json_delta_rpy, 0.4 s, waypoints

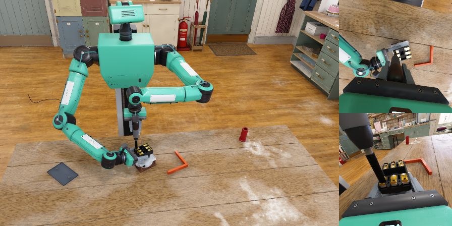R 524 54 83, -43 86 -27, 90 45 0, 66. L 515 21 256, -1 1 -100, 1 100 1, 34. Base. Camera 1636 -33 1166, -80 16 -58, 16 99 5

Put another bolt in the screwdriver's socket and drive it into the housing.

{"right": {"position": {"x": 0.2, "y": 0.0, "z": -0.1}, "rotation": {"roll": 0.1, "pitch": 0.1, "yaw": 0.0}, "grip": 0.51}, "left": {"position": {"x": 0.7, "y": -0.3, "z": 32.1}, "rotation": {"roll": -0.1, "pitch": 0.0, "yaw": 0.0}, "grip": 0.23}}
